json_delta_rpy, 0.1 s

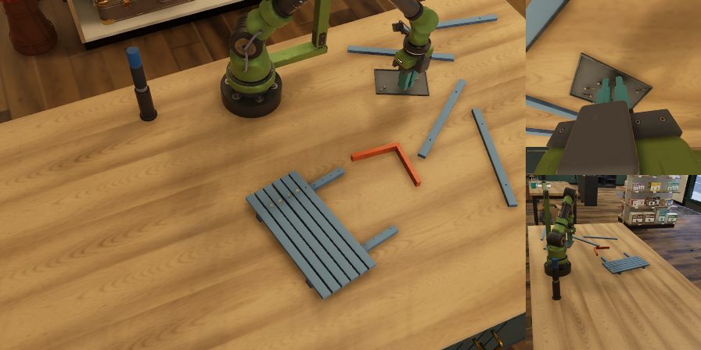R 147 403 28, 0 0 -100, 21 -98 0, 11. Camera 1026 -385 1171, -53 22 -82, 38 92 -1

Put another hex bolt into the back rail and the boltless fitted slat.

{"arm": {"position": {"x": -1.9, "y": -0.6, "z": -4.2}}}
